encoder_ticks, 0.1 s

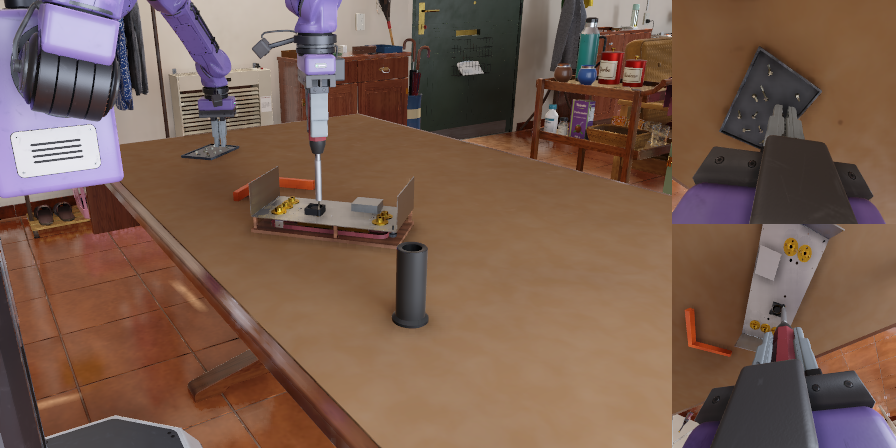R joints 164 -1 13 112 14 -61 48, 453 -163 951, 0 1 -100, -30 -95 -1, 28. L joints 126 19 -28 81 29 -51 33, 501 532 788, 2 3 -100, 89 -46 0, 7. Torso joints 657. Base. Camera -7 -1072 1155, 45 82 -35, 88 -48 -2
3911,2033,2192,3319,2208,1353,2595,28,3487,2264,1729,2966,2379,1471,2427,7,657,0,0,2048

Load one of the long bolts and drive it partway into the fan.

3909,2032,2193,3316,2209,1353,2596,0,3487,2264,1729,2966,2379,1471,2426,8,657,0,0,2048
